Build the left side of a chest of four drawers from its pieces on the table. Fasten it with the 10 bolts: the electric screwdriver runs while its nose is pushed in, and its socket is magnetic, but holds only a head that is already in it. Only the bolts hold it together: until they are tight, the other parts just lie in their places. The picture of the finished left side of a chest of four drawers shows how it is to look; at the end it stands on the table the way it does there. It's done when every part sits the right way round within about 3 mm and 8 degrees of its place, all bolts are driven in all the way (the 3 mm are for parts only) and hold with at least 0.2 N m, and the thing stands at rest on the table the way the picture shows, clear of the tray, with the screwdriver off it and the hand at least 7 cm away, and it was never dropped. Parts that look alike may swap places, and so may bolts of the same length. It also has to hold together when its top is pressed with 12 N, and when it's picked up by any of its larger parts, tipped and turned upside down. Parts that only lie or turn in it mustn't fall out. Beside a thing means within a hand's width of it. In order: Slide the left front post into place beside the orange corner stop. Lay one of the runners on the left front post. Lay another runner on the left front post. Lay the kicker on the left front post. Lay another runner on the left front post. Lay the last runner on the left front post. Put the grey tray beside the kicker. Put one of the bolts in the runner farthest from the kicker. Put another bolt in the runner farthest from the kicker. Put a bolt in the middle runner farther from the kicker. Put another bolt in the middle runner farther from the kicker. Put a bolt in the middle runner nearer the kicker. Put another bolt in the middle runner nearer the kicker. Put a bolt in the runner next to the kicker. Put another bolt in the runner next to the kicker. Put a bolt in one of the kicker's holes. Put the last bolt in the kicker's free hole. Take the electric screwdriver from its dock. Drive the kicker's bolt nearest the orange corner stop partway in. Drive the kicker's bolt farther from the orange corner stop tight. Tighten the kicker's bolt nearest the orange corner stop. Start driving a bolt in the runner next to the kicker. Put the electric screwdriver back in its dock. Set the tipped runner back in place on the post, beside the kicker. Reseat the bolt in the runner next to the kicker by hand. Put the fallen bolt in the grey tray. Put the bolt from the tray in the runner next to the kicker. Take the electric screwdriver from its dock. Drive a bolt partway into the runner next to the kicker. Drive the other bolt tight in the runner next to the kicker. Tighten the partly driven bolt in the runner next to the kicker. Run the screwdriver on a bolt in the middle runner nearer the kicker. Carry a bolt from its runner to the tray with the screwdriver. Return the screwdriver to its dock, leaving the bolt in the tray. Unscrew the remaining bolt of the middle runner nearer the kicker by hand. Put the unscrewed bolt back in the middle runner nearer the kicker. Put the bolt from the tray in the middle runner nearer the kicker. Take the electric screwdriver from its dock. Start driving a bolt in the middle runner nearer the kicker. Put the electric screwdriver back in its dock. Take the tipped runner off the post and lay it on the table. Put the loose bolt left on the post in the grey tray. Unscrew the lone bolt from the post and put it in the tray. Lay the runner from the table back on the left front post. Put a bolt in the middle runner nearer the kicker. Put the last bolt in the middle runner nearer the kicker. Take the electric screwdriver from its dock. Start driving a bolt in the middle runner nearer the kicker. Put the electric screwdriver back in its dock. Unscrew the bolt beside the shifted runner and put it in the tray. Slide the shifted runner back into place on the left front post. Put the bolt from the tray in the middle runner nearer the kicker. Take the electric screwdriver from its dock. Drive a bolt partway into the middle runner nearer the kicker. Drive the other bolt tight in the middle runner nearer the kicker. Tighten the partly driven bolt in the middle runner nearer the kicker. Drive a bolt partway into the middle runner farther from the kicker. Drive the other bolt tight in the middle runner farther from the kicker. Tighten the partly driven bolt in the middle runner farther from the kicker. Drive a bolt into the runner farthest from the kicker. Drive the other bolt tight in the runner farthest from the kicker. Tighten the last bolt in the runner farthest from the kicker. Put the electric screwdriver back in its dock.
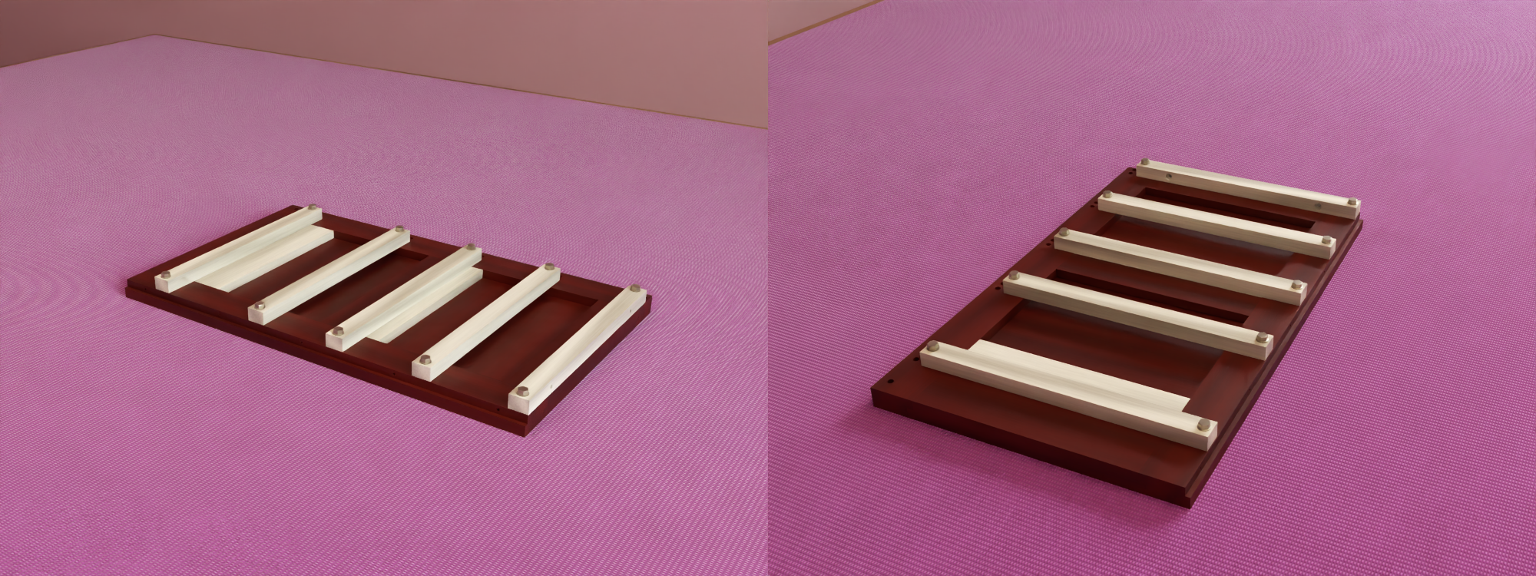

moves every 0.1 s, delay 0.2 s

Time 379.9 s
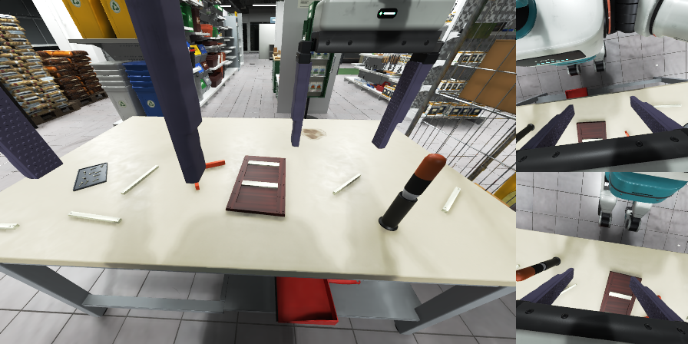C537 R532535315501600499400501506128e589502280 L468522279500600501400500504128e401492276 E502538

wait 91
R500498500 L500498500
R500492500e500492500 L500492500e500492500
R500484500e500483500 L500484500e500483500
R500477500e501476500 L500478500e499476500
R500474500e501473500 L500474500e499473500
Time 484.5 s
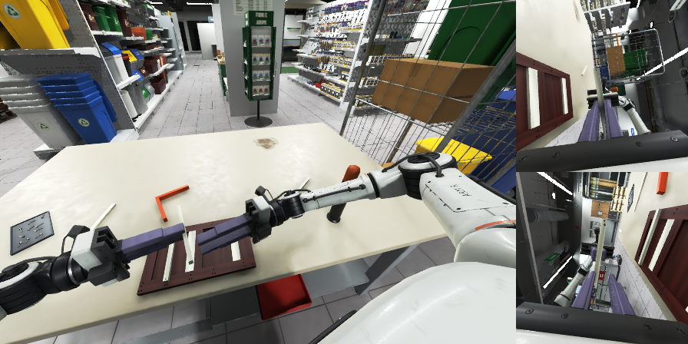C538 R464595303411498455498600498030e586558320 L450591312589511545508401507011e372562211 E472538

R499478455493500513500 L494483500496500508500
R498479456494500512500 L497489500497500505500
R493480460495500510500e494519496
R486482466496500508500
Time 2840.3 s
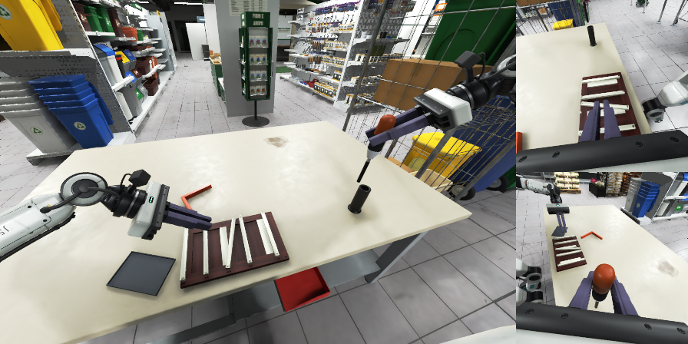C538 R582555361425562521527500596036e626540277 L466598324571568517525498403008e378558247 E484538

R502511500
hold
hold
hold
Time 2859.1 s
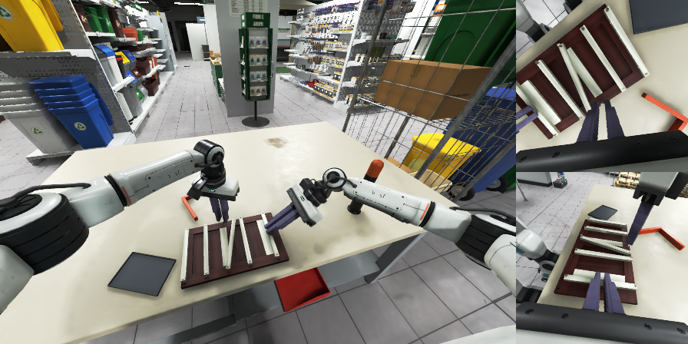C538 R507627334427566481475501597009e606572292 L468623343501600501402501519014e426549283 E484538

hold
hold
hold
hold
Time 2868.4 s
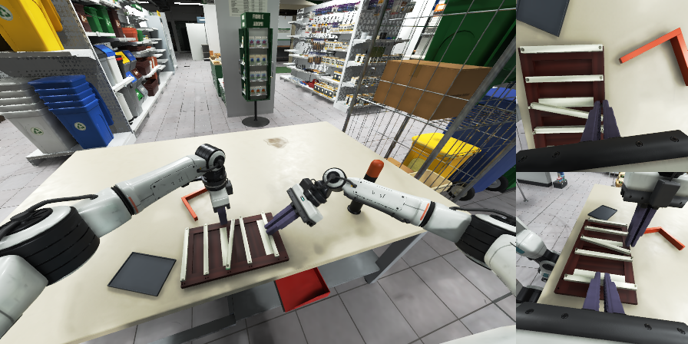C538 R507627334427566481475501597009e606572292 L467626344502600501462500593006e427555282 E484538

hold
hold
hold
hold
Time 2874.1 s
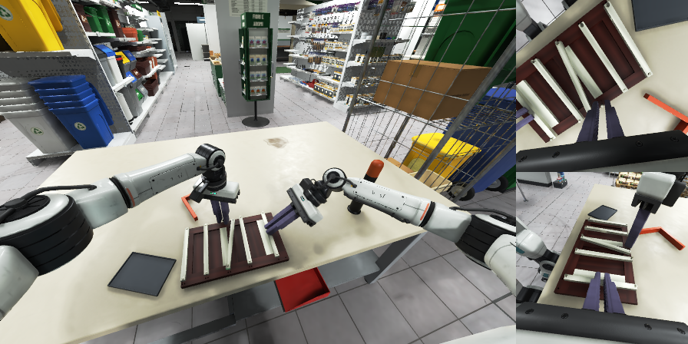C538 R507627334427566481475501597009e606572292 L468627344501600501402501519011e427550283 E484538

hold
hold
hold
hold
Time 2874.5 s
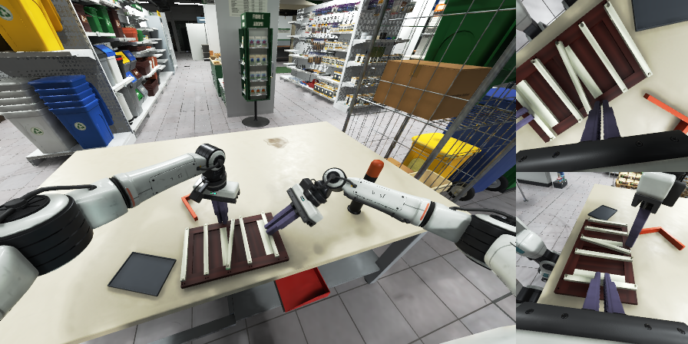C538 R507627334427566481475501597009e606572292 L468626344501600501402501519006e427550283 E484538

hold
hold
hold
hold
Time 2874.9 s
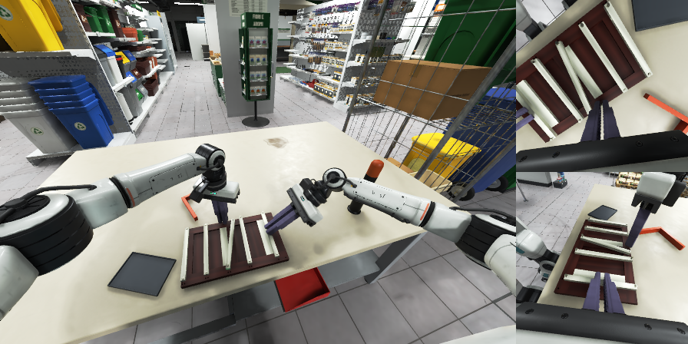C538 R507627334427566481475501597009e606572292 L468626344501600501402501519006e427550283 E484538

hold
L500500500500487500500
L500500500500467500500
L500500500500454500500
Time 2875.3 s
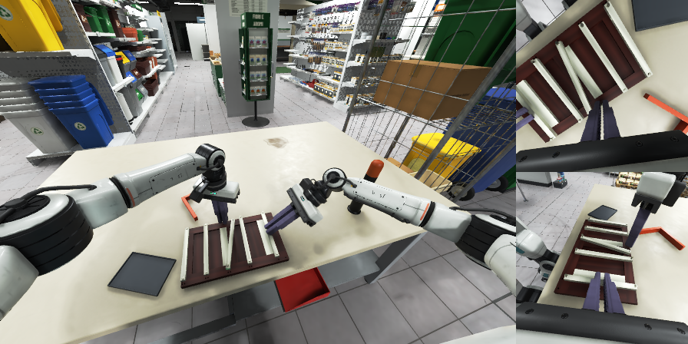C538 R507627334427566481475501597009e606572292 L468626344501600501402501519006e427550283 E484538

L500500500500450500500
L500500500500450500500
L500500500500450500500
L500500500500450500500
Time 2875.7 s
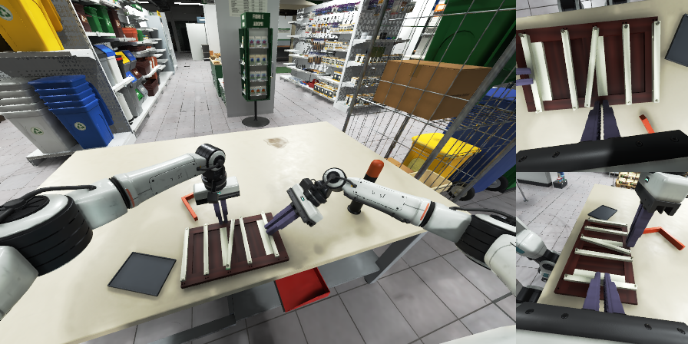C538 R507627334427566480475501597009e606572292 L469626344500600501409500459006e427550283 E484538

L500500500500450500500e500505499
L500500500500450500500
L500500501500450500500
L500500501500450500500
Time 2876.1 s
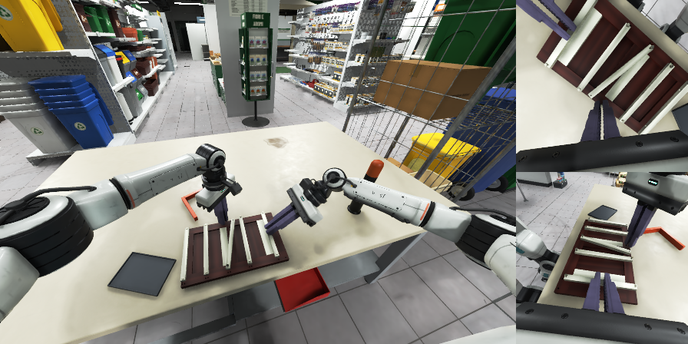C538 R507627334427566480475501597009e606572292 L469626345499600501461500408006e427551283 E484538

L500500500500450500500
L500500500500450500500
L500500501500450500500
L500500501500450500500
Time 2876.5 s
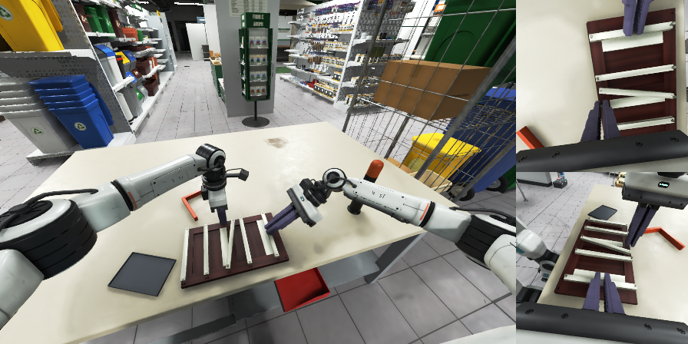C538 R507627334427566481475501597009e606572292 L469627347499600499535500406006e427552283 E484538

L500500500501450500500
L500500500501450500500
L500500501500450500500
L500500501499450500500
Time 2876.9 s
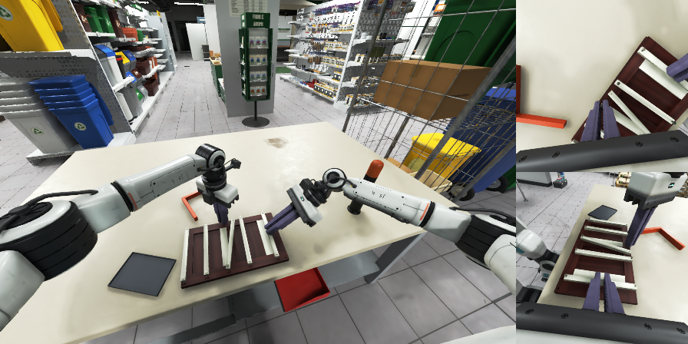C538 R507627334427566481475501597009e606572292 L468627347500600499590500456006e427553283 E484538

L500500501500450500500
L500500501501451500500
L500500501500451500500
L500500501500450500500
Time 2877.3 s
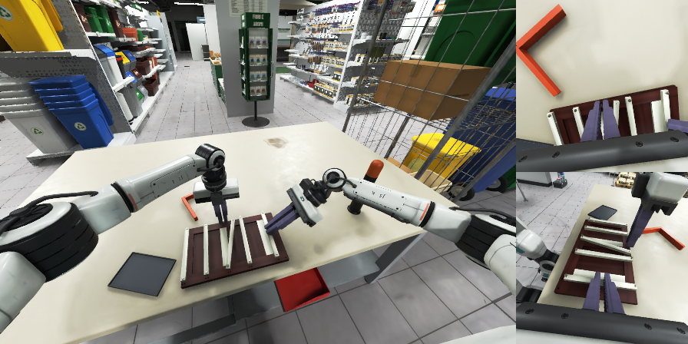C538 R507627334427566481475501597009e606572292 L466627347501600498595500530006e427554283 E484538

L500500500500450501500
L500500500500450500500
L500500500500450500500
L500500500500450500500
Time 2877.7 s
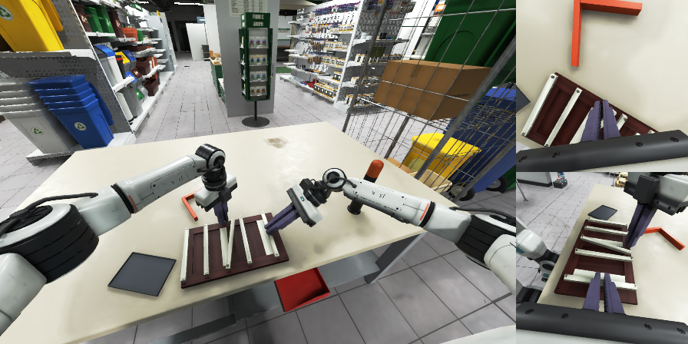C538 R507627334427566481475501597009e606572292 L466627345501600499550500587006e427554283 E484538

L500500500500450500500
L500499500500463500500
L500499500500483500500
L500498501
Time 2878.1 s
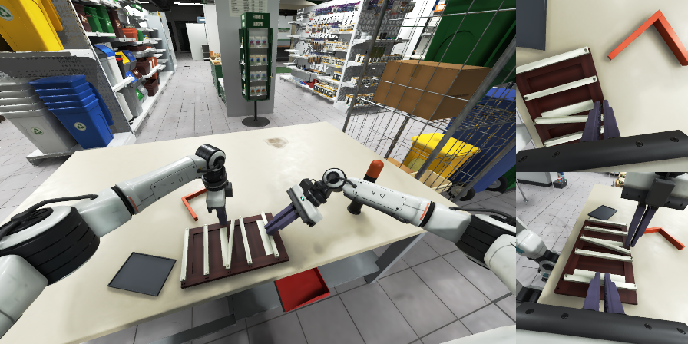C538 R507627334427566480475501597009e606572292 L466627344502600500477500597006e427555282 E484538

hold
hold
hold
hold
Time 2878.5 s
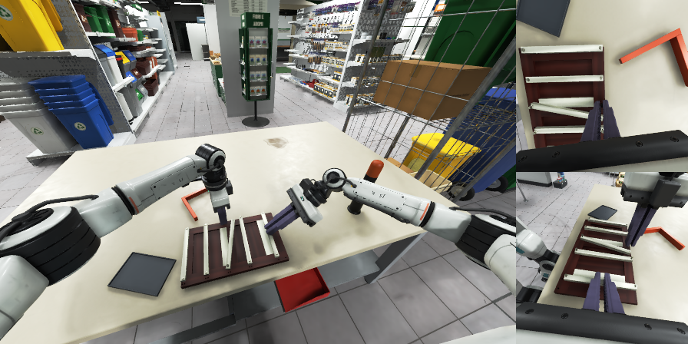C538 R507627334427566480475501597009e606572292 L467627344502600500462500593006e427555282 E484538

hold
hold
hold
L499499500
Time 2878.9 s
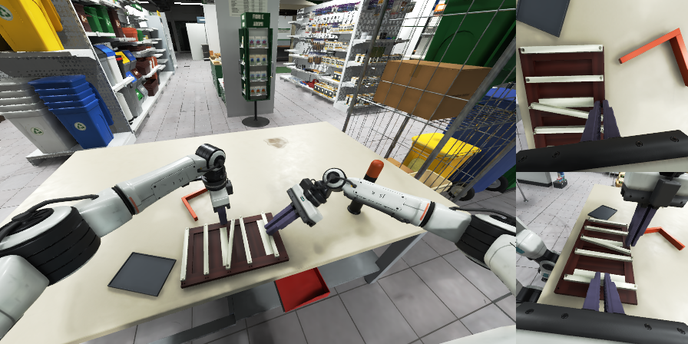C538 R507627334427566480475501597009e606572292 L467626344501600500463500593006e427555282 E484538

hold
hold
hold
hold
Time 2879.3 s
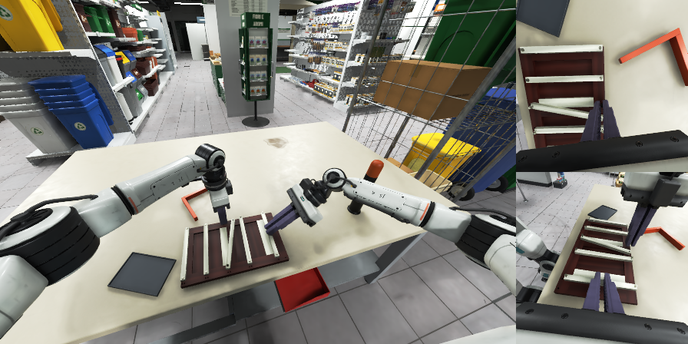C538 R507627334427566480475501597009e606572292 L467626344502600501463500593006e427555282 E484538

hold
hold
hold
hold
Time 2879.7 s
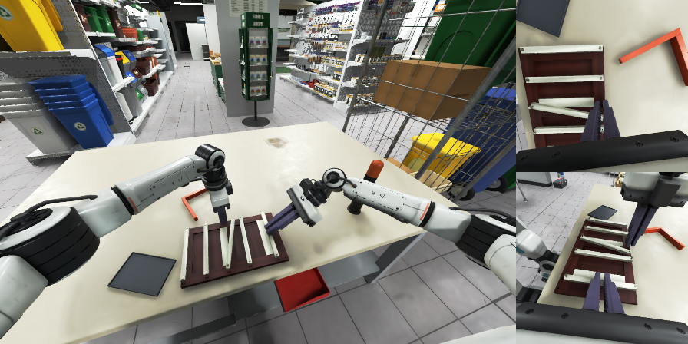C538 R507627334427566480475501597009e606572292 L466626344502600501463500593006e427555282 E484538

hold
hold
hold
hold
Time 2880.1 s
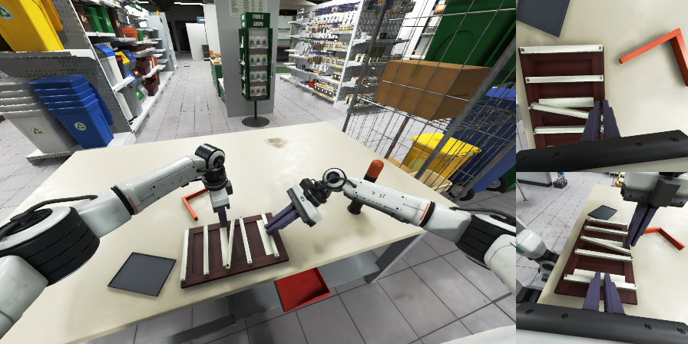C538 R507627334427566480475501597009e606572292 L466626344502600500463500593006e427555282 E484538

hold
hold
hold
hold
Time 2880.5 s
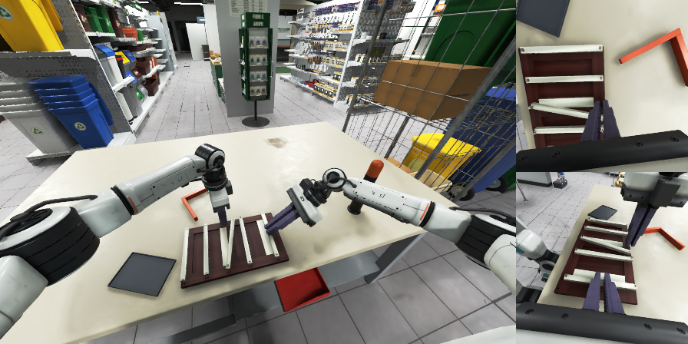C538 R507627334427566480475501597009e606572292 L466626344502600500463500593006e427555282 E484538

hold
hold
hold
hold
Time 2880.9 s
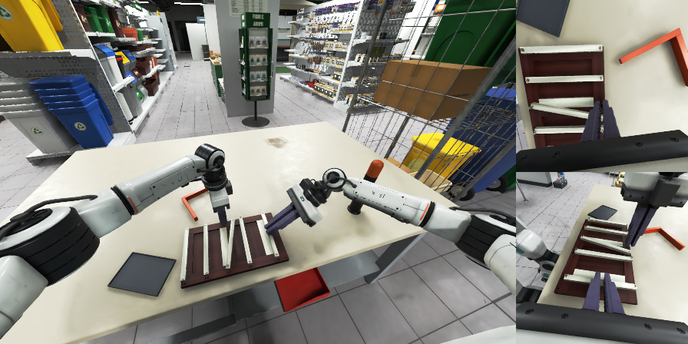C538 R507627334427566480475501597009e606572292 L466626344502600500463500593006e427555282 E484538

hold
hold
hold
hold
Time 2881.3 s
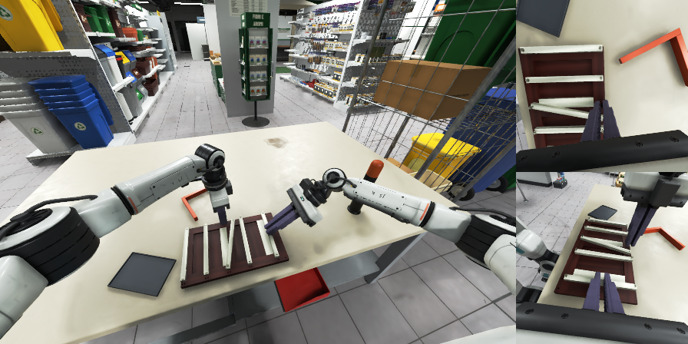C538 R507627334427566480475501597009e606572292 L466626344502600500463500593006e427555282 E484538

hold
hold
hold
hold
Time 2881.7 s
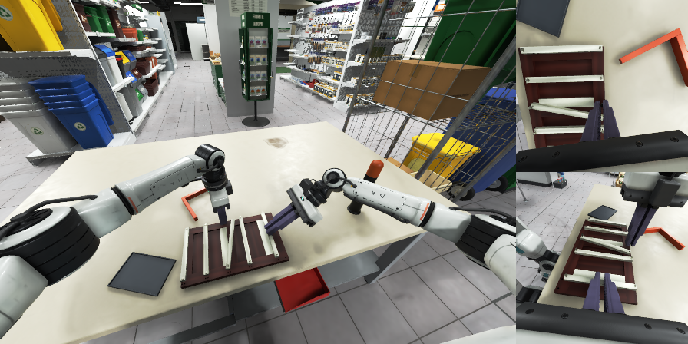C538 R507627334427566480475501597009e606572292 L466626344502600500463500593006e427555282 E484538

hold
hold
hold
hold
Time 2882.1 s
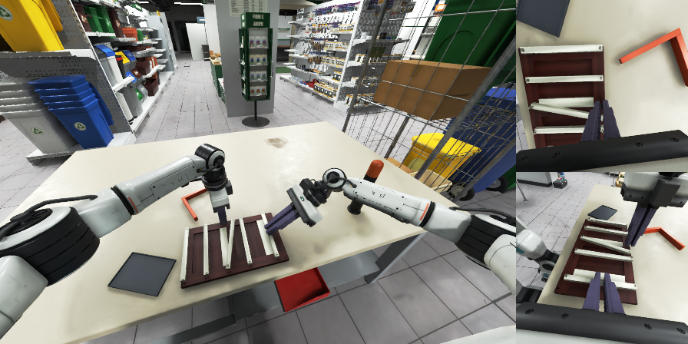C538 R507627334427566480475501597009e606572292 L466626344502600500463500593006e427555282 E484538

hold
hold
hold
hold
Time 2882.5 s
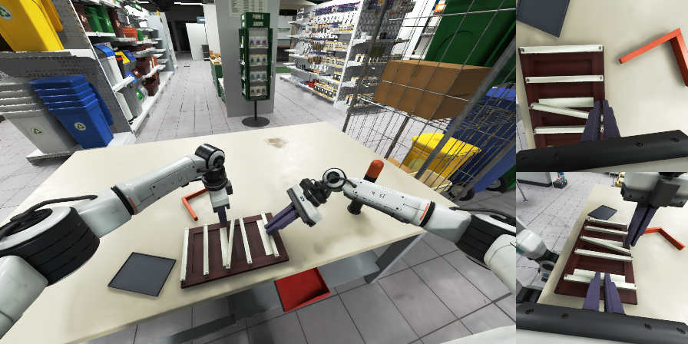C538 R507627334427566480475501597009e606572292 L466626344502600500463500593006e427555282 E484538

hold
hold
hold
hold
